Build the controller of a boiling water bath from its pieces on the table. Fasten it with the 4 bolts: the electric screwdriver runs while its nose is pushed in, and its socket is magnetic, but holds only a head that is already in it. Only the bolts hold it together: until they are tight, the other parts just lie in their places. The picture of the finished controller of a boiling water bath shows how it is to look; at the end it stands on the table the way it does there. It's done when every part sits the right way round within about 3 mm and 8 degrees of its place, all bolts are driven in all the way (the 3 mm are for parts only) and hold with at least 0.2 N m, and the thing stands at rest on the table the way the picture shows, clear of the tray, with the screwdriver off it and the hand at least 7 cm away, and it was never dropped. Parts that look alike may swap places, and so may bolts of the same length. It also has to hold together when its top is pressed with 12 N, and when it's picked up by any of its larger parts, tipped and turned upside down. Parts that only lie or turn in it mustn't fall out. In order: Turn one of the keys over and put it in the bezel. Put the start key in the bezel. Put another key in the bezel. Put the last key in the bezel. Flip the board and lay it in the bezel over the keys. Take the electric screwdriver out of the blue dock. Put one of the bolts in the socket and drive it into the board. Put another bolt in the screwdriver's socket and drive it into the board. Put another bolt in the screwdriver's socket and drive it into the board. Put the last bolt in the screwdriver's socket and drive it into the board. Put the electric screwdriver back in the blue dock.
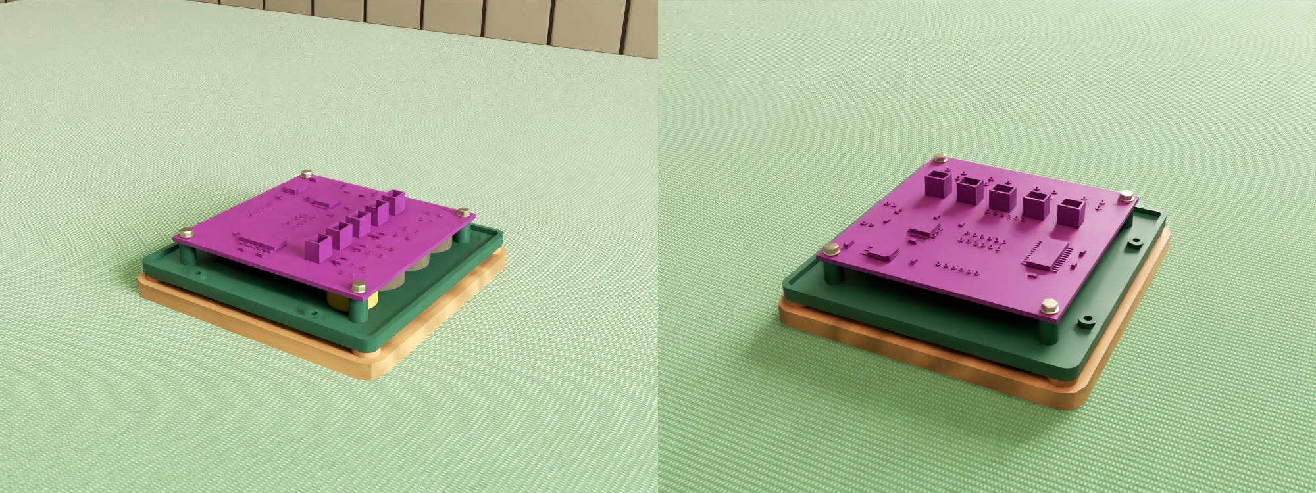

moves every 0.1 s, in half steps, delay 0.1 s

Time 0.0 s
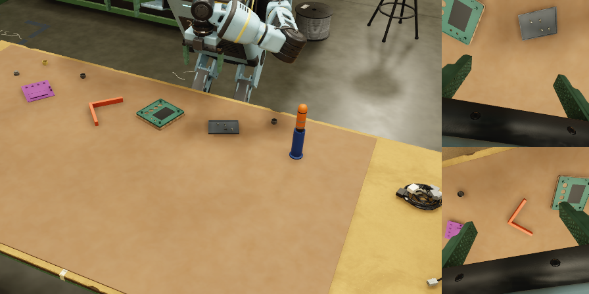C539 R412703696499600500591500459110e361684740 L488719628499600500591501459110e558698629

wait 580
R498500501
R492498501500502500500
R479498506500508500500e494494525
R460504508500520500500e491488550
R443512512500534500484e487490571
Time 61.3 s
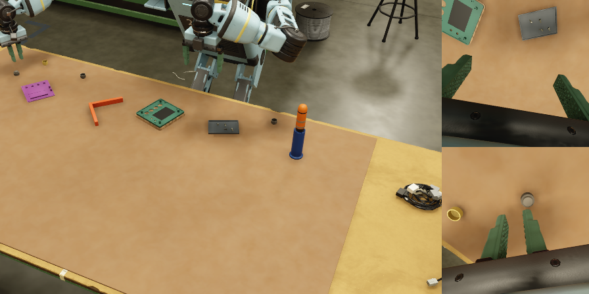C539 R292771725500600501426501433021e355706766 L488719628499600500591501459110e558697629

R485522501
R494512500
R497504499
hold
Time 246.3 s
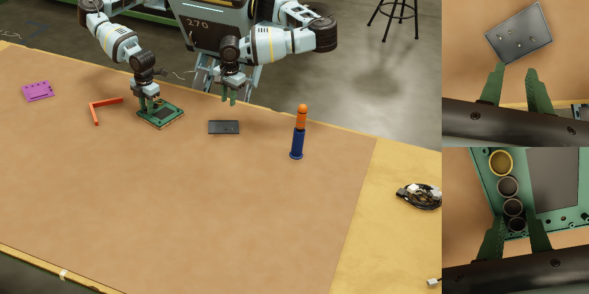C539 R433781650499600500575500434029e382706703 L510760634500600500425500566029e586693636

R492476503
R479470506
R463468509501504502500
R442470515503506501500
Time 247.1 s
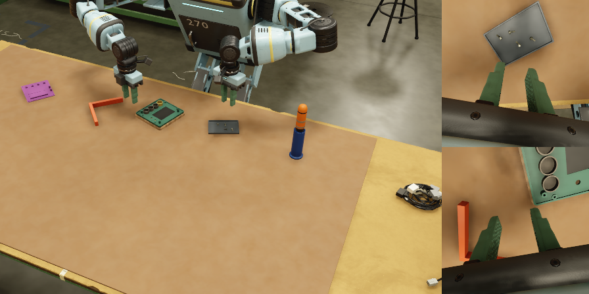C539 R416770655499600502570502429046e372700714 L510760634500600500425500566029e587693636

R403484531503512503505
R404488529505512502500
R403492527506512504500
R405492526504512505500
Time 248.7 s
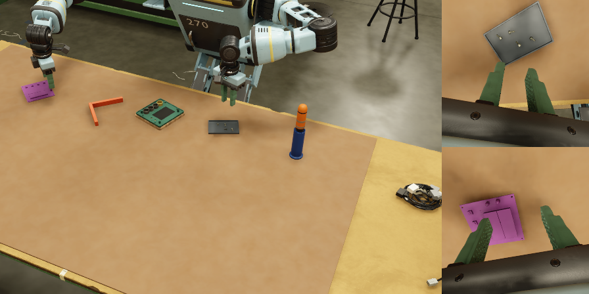C539 R334767678494599513548514413066e358700745 L510760634500600500425500566029e586692636

R447522519
R467520510
R484516504
R494508500
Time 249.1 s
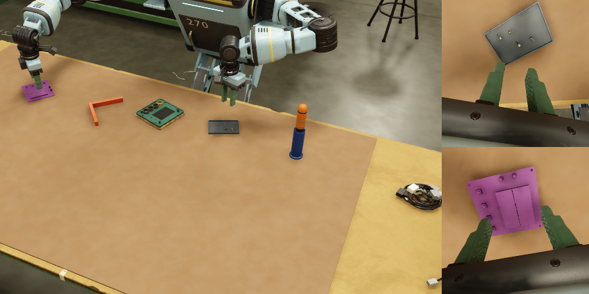C539 R322771682493599513548514413066e358703744 L510760634500600500425500566029e586692636

R498502501
hold
hold
hold
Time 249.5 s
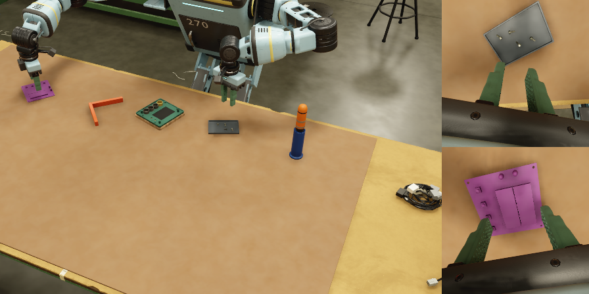C539 R322772682493599513548514413066e358703744 L510760634500600500425500566029e586692636

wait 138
R500508500
R498518501497500499500
R501532502
R501540504497502499500e498508501
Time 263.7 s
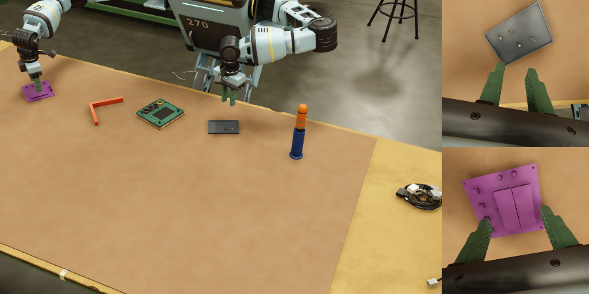C539 R322775683493599511548513413066e358704744 L511760634500600500425500566029e586692636

R501536502 Le500500500
R498526501498500501500
R497514499
R499514503
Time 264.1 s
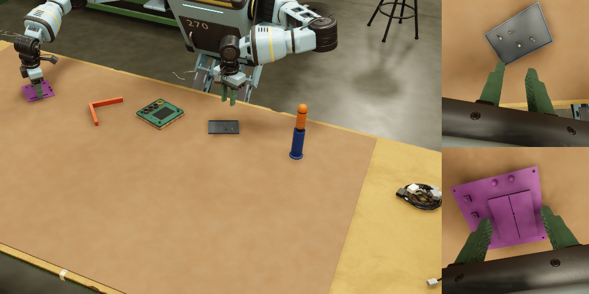C539 R322782683494599510547512413066e358705743 L511760634500600500425500566029e587692636

hold
hold
R498500501500500500475
hold
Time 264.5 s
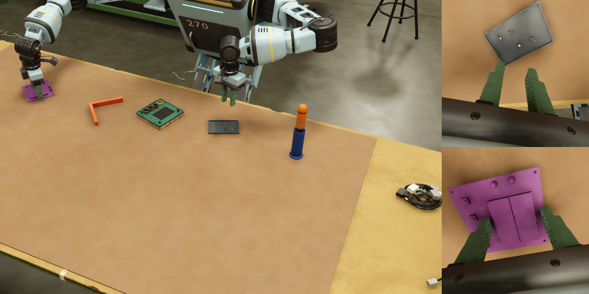C539 R322783683494599510547512413064e358706743 L511760634500600500425500566029e586692636

hold
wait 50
R502496499 L500498500
R504490499 L500496500
R511476496499500498500 L500492500501500502500
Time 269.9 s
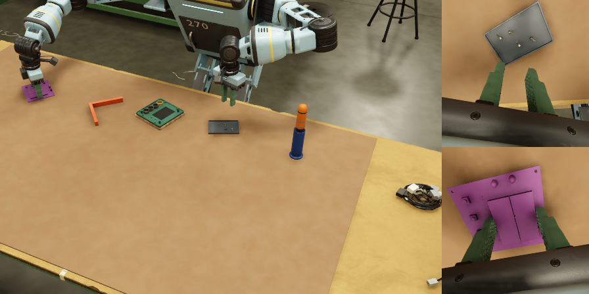C539 R322783683494599510547512413053e358706743 L510760634500600500425500566029e586692636

R524458491498500494500 L498486501501498504500
R541446485494500489500 L494478500505496507500
R563444479491500482500 L487472500507492512500
R577446476489498474500 L482470502509488520500
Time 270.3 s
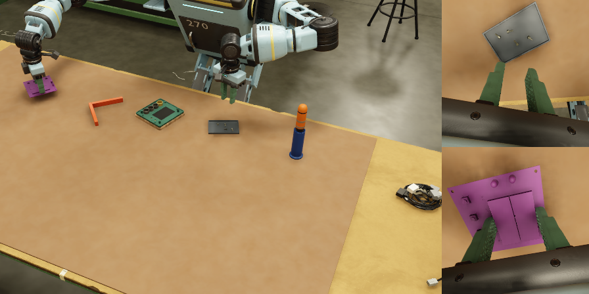C539 R327775681497600508548508413053e357703746 L510757634497600502424497565029e588692637

R588450472485498469500 L477472502513486525500
R592454471484498468500 L475476501517484530496
R593460470484498468500 L471478502521480533500
R596464471484500468500 L467482503522480532493
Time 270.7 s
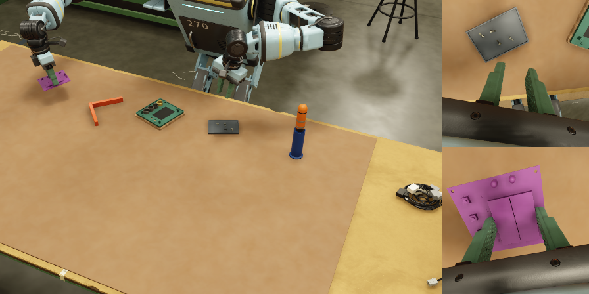C539 R345764676518598498549489413053e356701750 L505751634479597510420477555028e593693639

R596466471484500468500 L465482502522482532500e521514510
R596468471483498466500 L465486502524482532500
R600468470483498466500e500502506 L465488502524484530500
R604468471481498466500 L465492502524484530500
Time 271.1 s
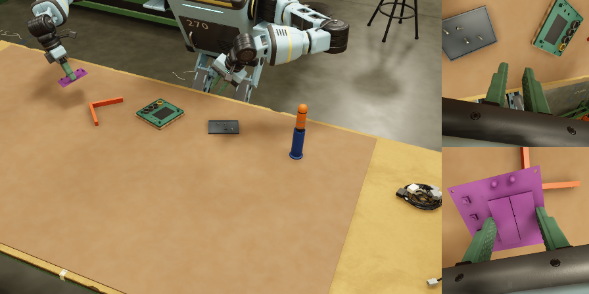C539 R365757670540591487545468416053e356702752 L498747635455587521422450538021e598697642

R607468472481498466500 L464494500525484529500
R607470474481500464500 L465496502527486528503
R603470473481500464500e499514503 L467492502527488528500
R601472474481500466500 L469494503529488528500
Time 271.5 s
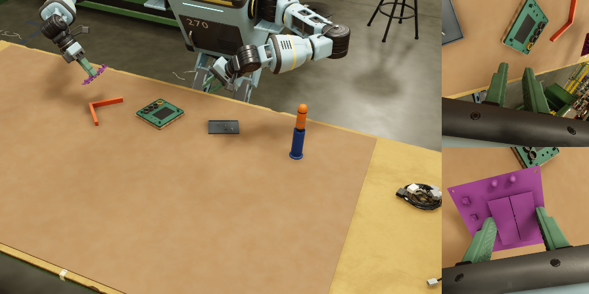C539 R388750663561576476535447423053e356704753 L490745635435570530432429518021e599702642

R600472472481500466500 L469494503529488528495
R600472470481500466500 L467492502529488528500
R599476468481500466500e505524479 L465496504531490527500
R600474470479500467500 L467496503531492527500
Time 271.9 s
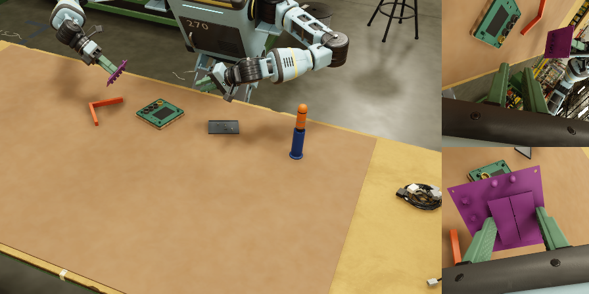C539 R410744658577555468520431431053e356708751 L483744636420548536447415495019e599710642

R598474471479500467500 L470496505531494527500
R597476473482500468500 L470498505531494527500
R595474476482500468500 L470496505530496525500
R590476478483502470500e519548465 L472496506527498522500
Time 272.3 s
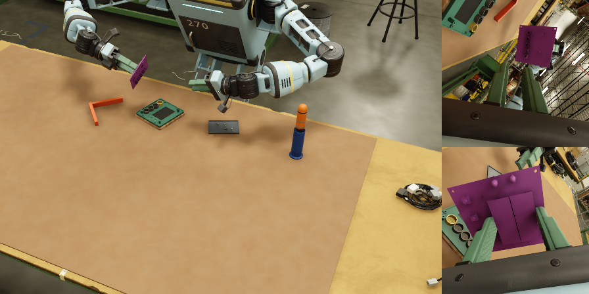C539 R431738652588530462503419441053e358716745 L476743636411522540466410472019e596721643

R582480481483502472500 L474496510521498518500
R568484482487500477500 L477496508516498513500
R554490485491500482500 L482498504512498509500
R538492488493502488500 L486498503506500504500
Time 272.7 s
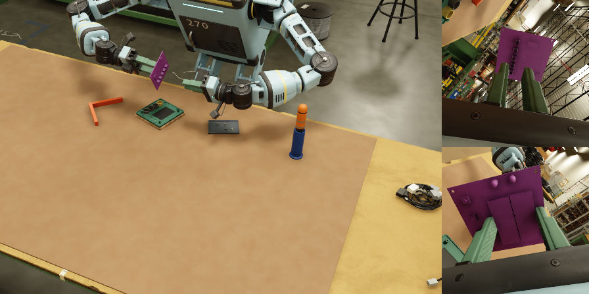C539 R449734647591508460485414451053e363727737 L471742638409503540478412457019e592730643

R523496494495500493500 L491500503503500501500
R512498498
R504500499
hold
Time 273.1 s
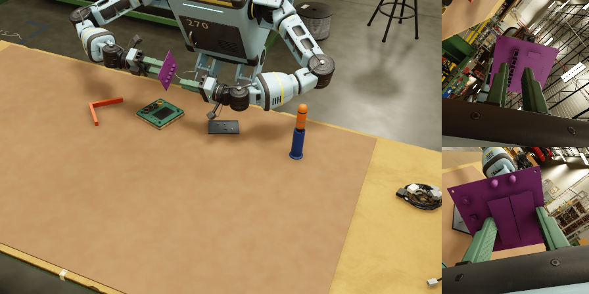C539 R455733645591501460480414454053e366731734 L468742638408500540480413454019e590732643

hold
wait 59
L494500502
L487500505
L478500510
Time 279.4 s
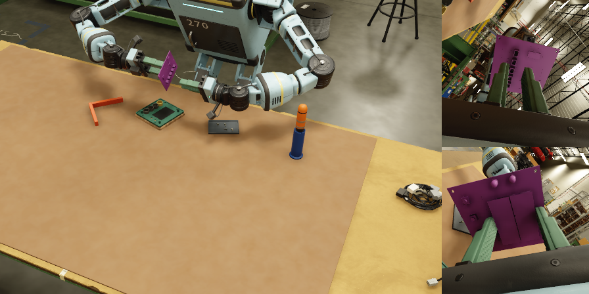C539 R455733645591501460480414454053e366731734 L468742638408500540480413454019e590732643

L469502515
L464502517498502501500
L462500518
L467500514
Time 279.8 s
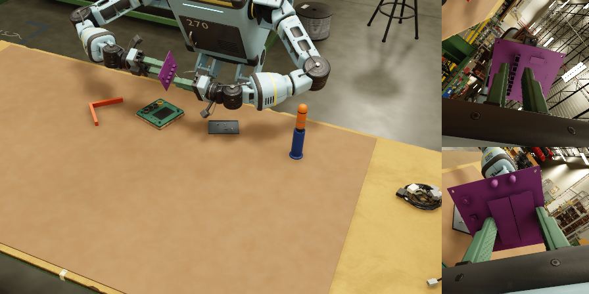C539 R455733645591501460480414454053e366731734 L462742641409500541480413455019e585733641

L476500511
L483500506
L491500503
L494500502
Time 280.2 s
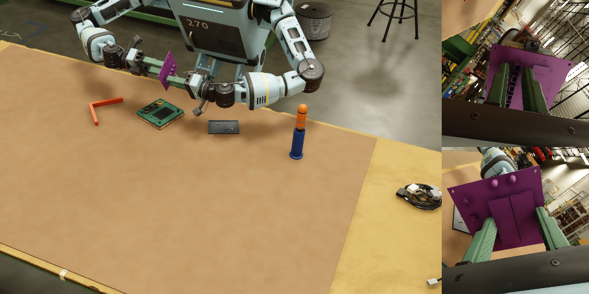C539 R455733645591501460480414454053e366731734 L456742644409500541480413455019e581734640

hold
hold
L500500500501500502481
hold
